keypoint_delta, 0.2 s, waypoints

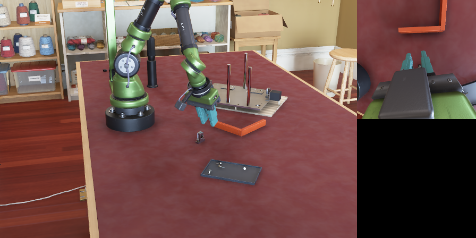R 90 559 1392, 24 91 33, 81 1 -59, 26. Camera 617, 0 37 93, 100 1 0

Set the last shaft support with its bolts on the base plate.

R492508488520484524520483524
